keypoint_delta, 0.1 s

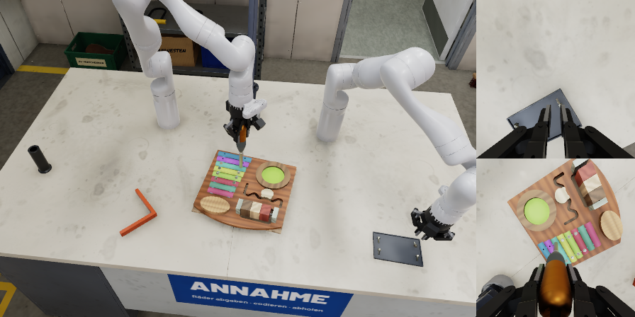R 11 898 894, 2 100 -1, -72 1 -69, 34. L 569 1027 595, 0 99 13, 74 9 -66, 14. Camera 1103, 0 75 66, 100 0 0

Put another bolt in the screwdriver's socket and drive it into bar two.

R500504500475500476525500524 L500500501496500491504500499
